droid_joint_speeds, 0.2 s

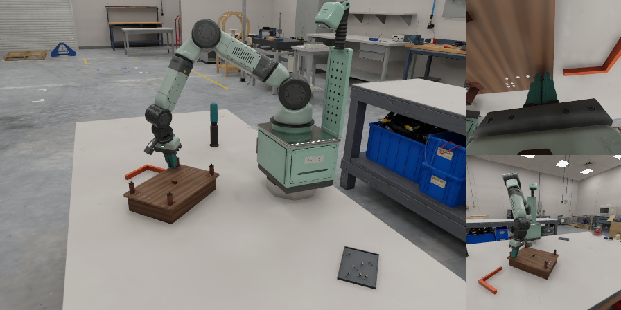R joints 27 54 19 102 134 -46 -23, 426 -195 88, -22 -23 -95, 73 -68 0, 6. Camera 673 1123 659, -33 -87 -37, -94 35 1

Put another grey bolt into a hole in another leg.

[-0.01, 0.02, -0.01, -0.01, -0.01, 0.01, 0.01, 1.00]
